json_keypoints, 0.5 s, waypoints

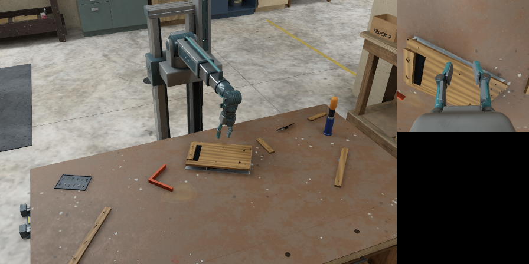R 627 23 81, -12 -13 -98, 3 99 -14, 44. Base. Camera 2113 -634 1209, -78 27 -56, 34 94 -2
{"arm": {"points": [640.7, 39.0, 198.6, 625.8, -8.6, 84.9, 627.7, 54.8, 76.1]}, "base": [0.0, 0.0, 0.000]}

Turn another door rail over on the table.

{"arm": {"points": [618.4, 259.4, 191.9, 615.6, 194.9, 85.8, 584.7, 249.5, 72.8]}}
